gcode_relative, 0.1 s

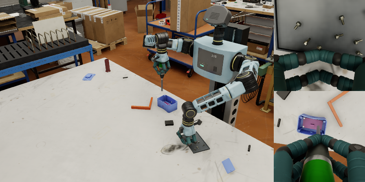R 417 -132 262, 0 0 -100, 17 -99 0, 0, tips 21 -3 125, 19 8 128, -19 9 128, -19 -13 130. L 567 224 7, 2 0 -100, 19 98 0, 0, tips 19 5 108, 19 -5 108, -19 -5 109, -19 5 109. Base. Camera 1330 863 929, -50 -70 -51, -79 61 -6

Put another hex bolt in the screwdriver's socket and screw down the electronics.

G4 P0
